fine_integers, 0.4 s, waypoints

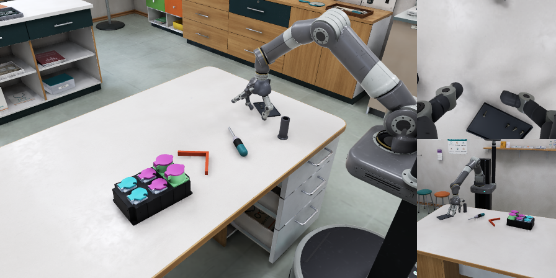R 679 -47 60, 3 3 -100, 99 -12 2, 61, tips 0 -53 176, 30 125 157, 0 32 161, -30 125 156. Base. Camera -129 1197 915, 55 -61 -57, -74 -67 1
67906,-4664,6002,-23421,-20851,-633,6080,0,-5255,17610,3034,12478,15696,0,3155,16061,-3034,12502,15647,0,0,0

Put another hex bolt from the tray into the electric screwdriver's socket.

70846,-12714,5567,-27005,-16243,-771,2514,0,-3210,15767,3034,12466,15637,0,1366,16012,-3034,12510,15639,-1,1,0
